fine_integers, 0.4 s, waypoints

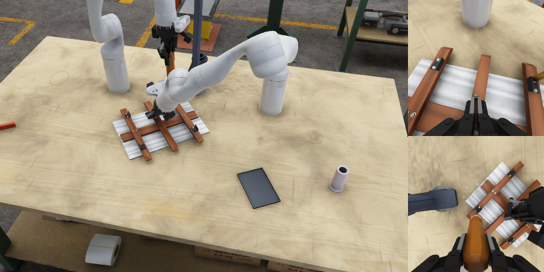R 123 -68 231, 0 1 -100, 99 -13 -1, 30. L 248 -95 54, -39 -44 -81, -78 63 4, 2. Camera 1254 307 1014, -69 -15 -71, -21 98 0
12298,-6831,23072,-23562,-20598,-71,3046,24755,-9543,5363,11132,-22834,3129,172

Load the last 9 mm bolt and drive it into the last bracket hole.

14532,-10871,28341,-23490,-19548,-1101,0,24831,-9419,5567,11182,-22832,3096,49
